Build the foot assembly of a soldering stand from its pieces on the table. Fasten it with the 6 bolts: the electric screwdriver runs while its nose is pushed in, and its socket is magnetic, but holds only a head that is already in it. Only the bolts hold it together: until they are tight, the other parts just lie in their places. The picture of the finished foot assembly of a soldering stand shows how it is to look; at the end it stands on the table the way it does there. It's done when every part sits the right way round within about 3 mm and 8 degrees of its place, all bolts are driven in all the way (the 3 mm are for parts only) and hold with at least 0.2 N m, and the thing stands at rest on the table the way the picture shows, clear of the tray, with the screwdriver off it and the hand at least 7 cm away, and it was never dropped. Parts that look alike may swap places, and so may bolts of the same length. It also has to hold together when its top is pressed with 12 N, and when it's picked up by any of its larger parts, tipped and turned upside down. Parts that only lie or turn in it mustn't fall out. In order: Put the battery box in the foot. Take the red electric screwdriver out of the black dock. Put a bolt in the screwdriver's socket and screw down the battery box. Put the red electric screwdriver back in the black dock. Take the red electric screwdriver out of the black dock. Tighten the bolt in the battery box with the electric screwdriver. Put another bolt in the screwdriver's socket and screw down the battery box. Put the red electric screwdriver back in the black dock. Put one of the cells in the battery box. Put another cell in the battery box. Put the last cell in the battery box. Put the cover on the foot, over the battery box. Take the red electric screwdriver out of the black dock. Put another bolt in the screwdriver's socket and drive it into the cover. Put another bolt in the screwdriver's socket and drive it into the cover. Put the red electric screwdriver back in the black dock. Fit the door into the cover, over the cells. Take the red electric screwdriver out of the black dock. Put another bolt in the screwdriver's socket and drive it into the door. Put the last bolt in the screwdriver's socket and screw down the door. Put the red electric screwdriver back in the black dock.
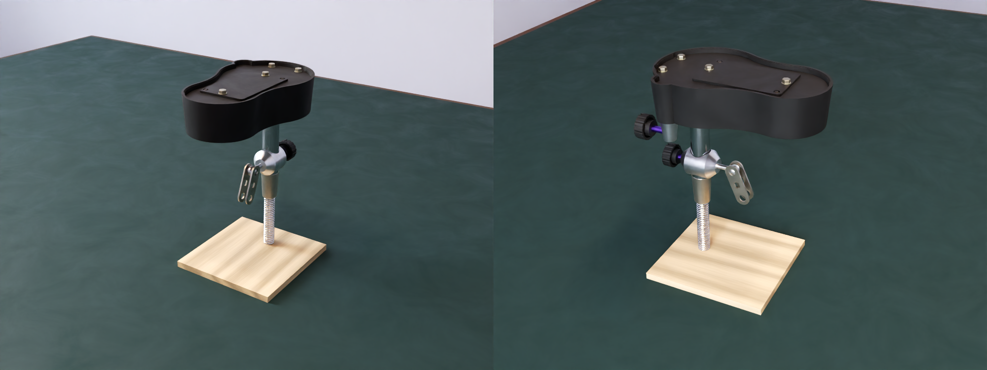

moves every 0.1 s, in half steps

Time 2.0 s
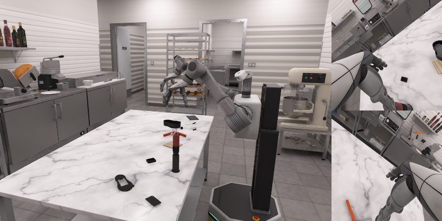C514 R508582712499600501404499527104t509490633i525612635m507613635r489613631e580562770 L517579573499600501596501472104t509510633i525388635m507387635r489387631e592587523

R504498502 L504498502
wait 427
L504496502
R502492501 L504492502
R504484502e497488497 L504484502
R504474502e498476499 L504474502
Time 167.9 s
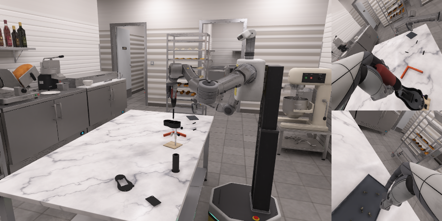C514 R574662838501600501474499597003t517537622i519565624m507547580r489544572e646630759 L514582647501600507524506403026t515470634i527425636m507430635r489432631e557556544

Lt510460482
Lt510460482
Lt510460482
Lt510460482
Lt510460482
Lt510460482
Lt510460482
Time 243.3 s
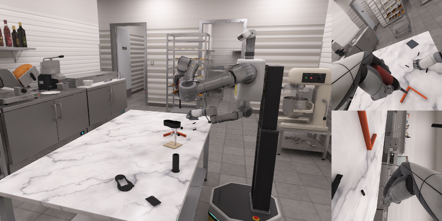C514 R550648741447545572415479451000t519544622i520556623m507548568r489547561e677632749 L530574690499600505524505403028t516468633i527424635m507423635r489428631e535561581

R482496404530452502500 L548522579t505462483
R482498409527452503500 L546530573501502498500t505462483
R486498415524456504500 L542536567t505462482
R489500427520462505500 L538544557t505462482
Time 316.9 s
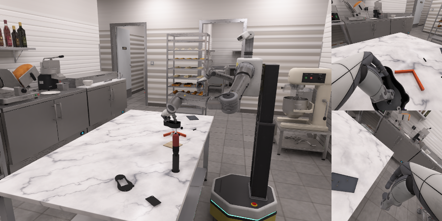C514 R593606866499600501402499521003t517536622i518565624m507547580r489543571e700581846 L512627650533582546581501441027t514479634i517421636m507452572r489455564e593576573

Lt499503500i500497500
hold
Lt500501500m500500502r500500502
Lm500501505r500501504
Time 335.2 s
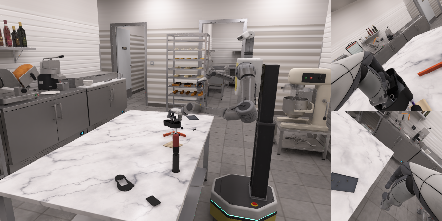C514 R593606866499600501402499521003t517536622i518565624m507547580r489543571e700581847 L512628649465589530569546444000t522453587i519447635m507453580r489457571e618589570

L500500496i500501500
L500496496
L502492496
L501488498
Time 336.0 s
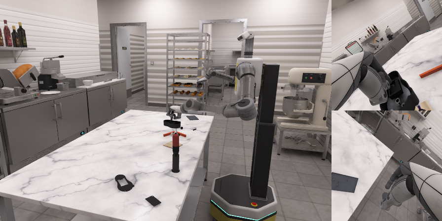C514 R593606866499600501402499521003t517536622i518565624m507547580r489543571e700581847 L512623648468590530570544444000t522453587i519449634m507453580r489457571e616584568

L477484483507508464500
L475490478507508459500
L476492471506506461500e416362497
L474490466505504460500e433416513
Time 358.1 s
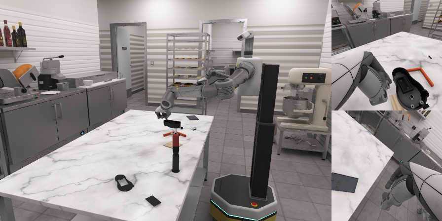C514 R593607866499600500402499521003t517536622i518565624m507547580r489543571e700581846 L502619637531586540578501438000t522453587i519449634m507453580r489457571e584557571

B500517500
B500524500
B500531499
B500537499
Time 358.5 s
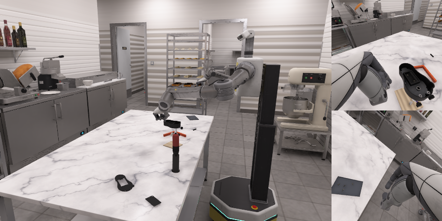C514 R590606855499600501402499521003t517536622i518565624m507547580r489543571e697581837 L499619627531586540578501438000t522453587i519449634m507453580r489457571e582557562

B500543500
B500549500
B501554499
B501559499
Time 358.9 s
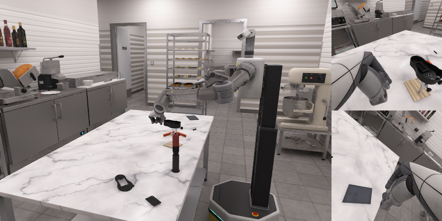C514 R584606835499600501402499521003t517536622i518565624m507547580r489543571e692581817 L493619607531586540578501438000t522453587i519449634m507453580r489457571e576557543

B500563500
B500567500
B500570499
B500572499
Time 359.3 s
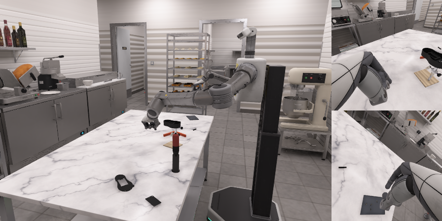C514 R576606808499600501402499521003t517536622i518565624m507547580r489543571e684581791 L484619579531586540578501437000t522453587i519449634m507453580r489457571e568557516

B500574499
B501575499
B501576499
B500575500
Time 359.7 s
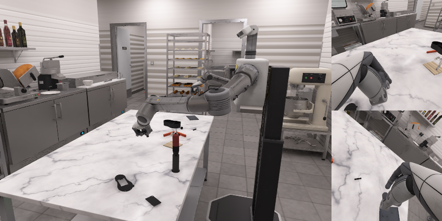C514 R567606777499600501402499521003t517536622i518565624m507547580r489543571e676581760 L475620549531586540578501437000t522453587i519449634m507453580r489457571e558557486

L503498499 B500574500
B500573499
B501570499
B501567499
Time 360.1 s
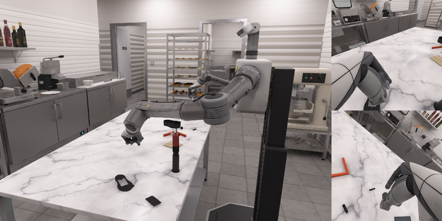C514 R559606748499600501402499522003t517536622i518565624m507547580r489543571e667581731 L466620520531586540578502437000t522453587i519449634m507453580r489457571e550557457

B500564499
B500560499
B500555500
B500550500
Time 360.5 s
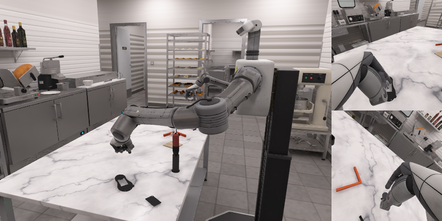C514 R552606725499600501402499522003t517536622i518565624m507547580r489543571e660581707 L459620497531586540578502437000t522453587i519449634m507453580r489457571e542557433

B500545500
B500538499
B500532499
B500526500
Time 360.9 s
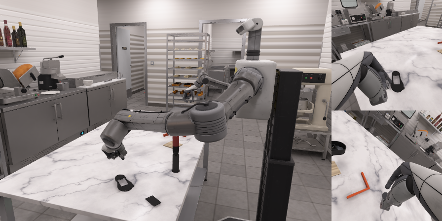C514 R548606710499600501402499522003t517536622i518565624m507547580r489543571e656581691 L455620483531586540577502437000t522453587i519449634m507453580r489457571e537557417

B500519500
B500511500
B500505500
hold
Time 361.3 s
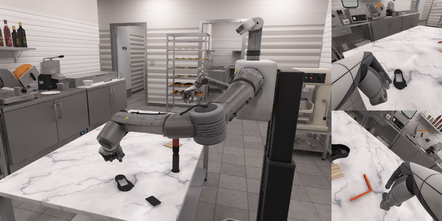C514 R547606706499600501402499522003t517536622i518565624m507547580r489543571e654581685 L453620479531586540578502437000t522453587i519449634m507453580r489457571e535556411

hold
hold
hold
hold
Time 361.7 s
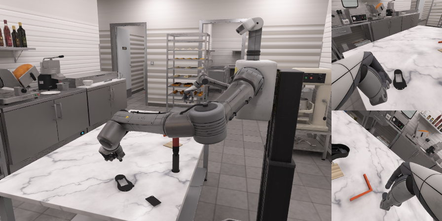C514 R547606706499600501402499522003t517536622i518565624m507547580r489543571e654581685 L453619479531586540578501437000t522453587i519449634m507453580r489457571e535557411

hold
hold
hold
hold
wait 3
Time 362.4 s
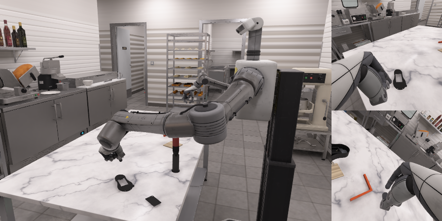C514 R547606706499600501402499522003t517536622i518565624m507547580r489543571e654581685 L453619479531586540578501437000t522453587i519449634m507453580r489457571e535557411

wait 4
Rt499497503i499506504
Rt496484510i497520511
Rt494467512i497536511
Rt493461506i499538504
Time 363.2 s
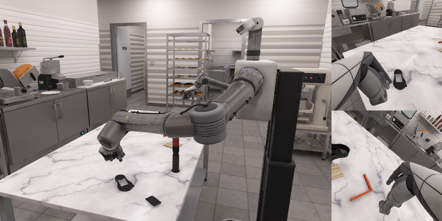C514 R547606706499600501402499522043t512512635i515595636m507547580r489543571e654581685 L453619479531586540578501437000t522453587i519449634m507453580r489457571e535557411

Rt495470500i501524499
Ri501510498
hold
Ri500501500
hold
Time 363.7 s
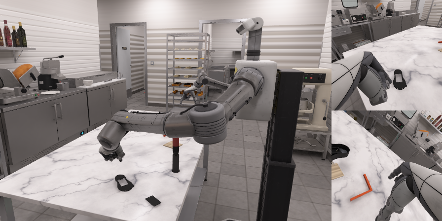C514 R547606706499600501402499522073t509490633i516612634m507547580r489543571e654581685 L453619479531586540578501437000t522453587i519449634m507453580r489457571e535557411

hold
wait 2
R502498501t500502501i500498501
R501492507500502500500 L502492501497502503500
R501486518500506500500t500503500i500496501 L504484502492504507500
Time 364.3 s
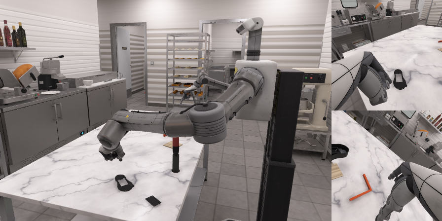C514 R547605707499600501403499523070t509491633i516609635m507547580r489543571e654580685 L453619479530587538577501436000t522453587i519449634m507453580r489457571e535556411

R500482535500512500500t500503500i500496500 L507472503486508516500
R500482553502516501500t501505500i500496500 L513460506479512523500
R499488570502520501500t501507501i500496499 L516452509471516531500
R499502581500522500500t501507499i500497498 L521452512467518534500
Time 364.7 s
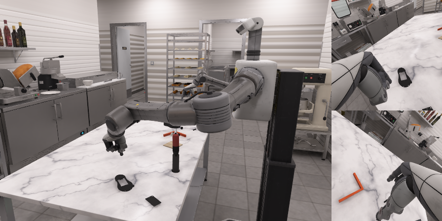C514 R546603719499600501406499535058t510499634i516600637m507547580r489543571e651578687 L455611480516597520570503429000t522453587i519449634m507453580r489457571e537547409

R498520587500522500500t501507499i500497498 L520460513469518530500
R500536588502522501500t501508500i500495499 L518470513476514524500
R500546583504522502500t501509500i500493500 L514482508483510519500
R500550579504522502500t502510500i500490500 L512490503490506513500
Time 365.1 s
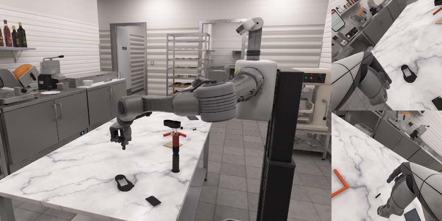C514 R546611737499600501413499549045t512509634i516593635m507547580r489543571e645580688 L458606482501600503563502422000t522453587i519449634m507453580r489457571e540540407

R500554572504522502500t502510500i500490500 L506496501495504506500
R499558570504524502500t500503500i500496500
R498566567504524502500t501517498i502482498m500500498r500500498 L503500499
R497570565504522502500t503534492i504466491m500500496r500500497
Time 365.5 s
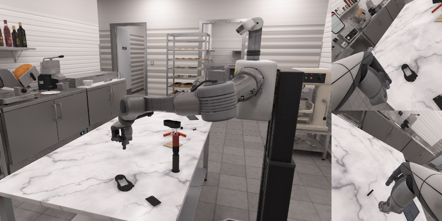C514 R545624752498600501422498563021t514524633i517576634m507547579r489543570e638584687 L458605482499600501562502421000t522453587i519449634m507453580r489457571e540540407

R499574556502522501500t505546484i506456483r500500497
R499576550502524501500t498488502i498514503m500500502r500500502
R501580542504522502500m500500502
R499584537504522502500m500500502
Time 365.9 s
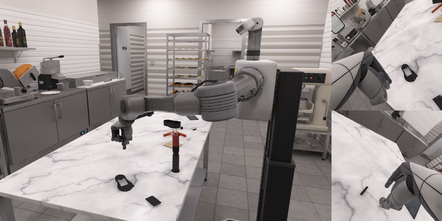C514 R545640763498600501433498574024t514523635i517578635m507547579r489543571e628590685 L458605482499600501562502421000t522453587i519449634m507453580r489457571e540540406

R499584526504520500500m500500502
R499576517504518500500
R500564509504516500500
R501550507502514501500
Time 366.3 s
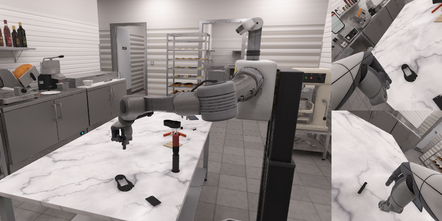C514 R544655767498600503443497582029t513519634i516582636m507547580r489543571e619596681 L458606482499600501562502421000t522453587i519449634m507453580r489457571e540539406

R501534503502508501500
R500522500502506501500
hold
hold
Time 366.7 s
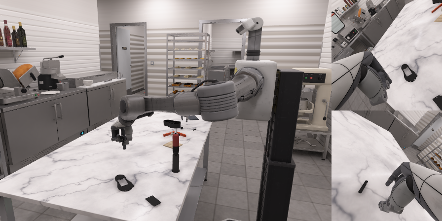C514 R544659767498600503446496584029t513519634i516582636m507547580r489543571e616598680 L458606482499600501562502421000t522453587i519449634m507453580r489457571e540539406

hold
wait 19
R497500497
R492502494
R482508487
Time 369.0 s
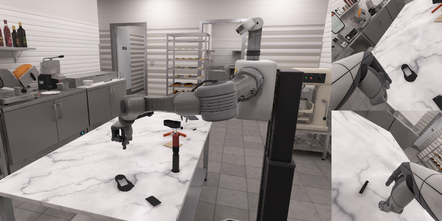C514 R543660767498600503446496584029t513519634i516582636m507547580r489543571e615598679 L458605482499600501562502421000t522453587i519449634m507453580r489457571e540539406

R471512482
R462516478
R458520477
R462522476
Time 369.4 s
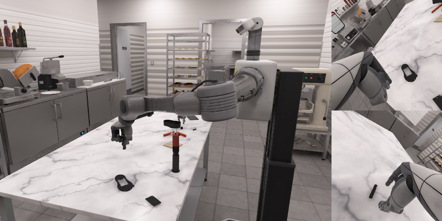C514 R536664763498600503446496584029t513519634i516582636m507547580r489543571e609600677 L458606482499600501562502421000t522453587i519449634m507453580r489457571e540539406

R470522480503500499500
R482520487
R492516494
R499512497
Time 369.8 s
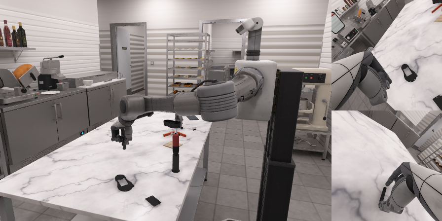C514 R531668760499600504446496584029t513519634i516582636m507547580r489543571e604602675 L458606482499600501562502421000t522453587i519449634m507453580r489457571e540539406

R503508499
hold
hold
hold
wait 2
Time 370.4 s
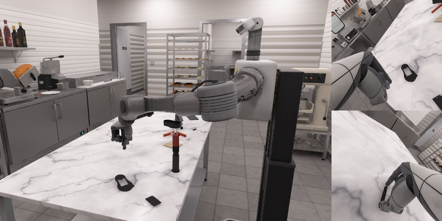C514 R531669760499600504446496584029t513519634i516582636m507547580r489543571e603602675 L458606482499600502562502421000t522453587i519449634m507453580r489457571e540539406

Rt500501500i500499500
Rt501504500i500495500
Rt501505500i500494500
Ri500494500
Rt500501500i500499500
Rt500504500i500495499m500500499r500500499
Rt500506499i500494498m500500497r500500497
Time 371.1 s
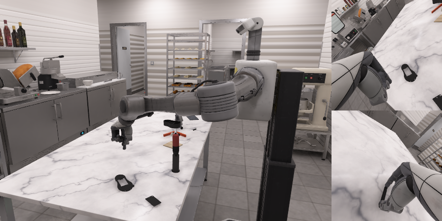C514 R531669760499600504446496584026t514520634i516577636m507547580r489543571e603602675 L458606481499600502562502421000t522453587i519449634m507453580r489457571e540539406

Rt501507499i501493499m500500496
Rt501507499r500500497
Rt501507499m500500497r500500497
Rt500507499i500495499m500500497r500500497
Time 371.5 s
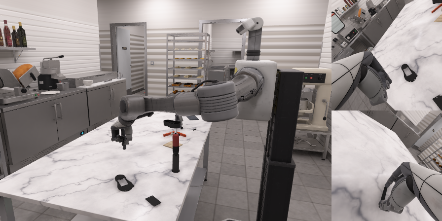C514 R531669760499600504446496584025t514521634i517576636m507547576r489544567e603602674 L458606481499600502562502421000t522453587i519449634m507453580r489457571e540539406

Rt500507499m500500497r500501497
Rt500507499m500500497
Rm500501498
Rr500501499
Rt500507499
Rt500507499
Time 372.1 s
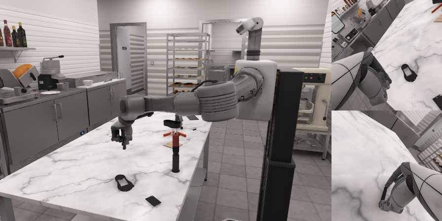C514 R531669760499600504446496584025t514521634i516576635m507548572r489545564e603602674 L458606481499600502562502421000t522453587i519449634m507453580r489457571e540539406

Rt500507499
Rt500507499
R500500500t500507499
R500496500t500507499
R500488500t500507499
R501474498499498502500t500507499
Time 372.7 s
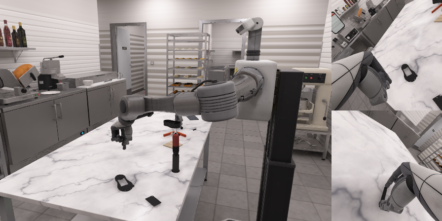C514 R531669760499600504446496584025t514521634i516576635m507548572r489545564e603602675 L458606482499600501562502421000t522453587i519449634m507453580r489457571e540540406

R501454492497498503500t500507499
R503436484496498505500t500507499
R500424471495496506500t500506499
R497418459492494507500t500506499i501494499
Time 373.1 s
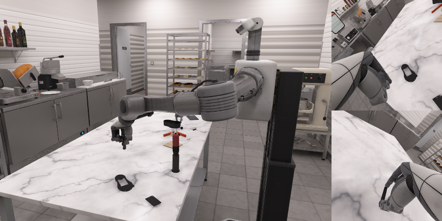C514 R530657757495600502445496583025t514521634i516576635m507548572r489545564e611601676 L458605482499600502562502421000t522453587i519449634m507453580r489457571e540539406

R492418446490494507500t500506499
R488424433490494508500t500506499
R488430424490492508500t500506499
R488438415490492508500t500506499
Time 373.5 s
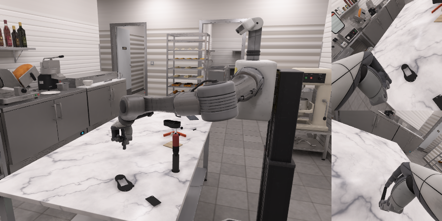C514 R528641744490599496441497581025t514521634i516576635m507548572r489545564e620602676 L458606482499600502562502421000t522453587i519449634m507453580r489457571e540539406

R487446411490494508500t500506499
R484450409490494508500t500506499e518510490
R483456407490492508500t500506499
R484458405490492508500t500506500
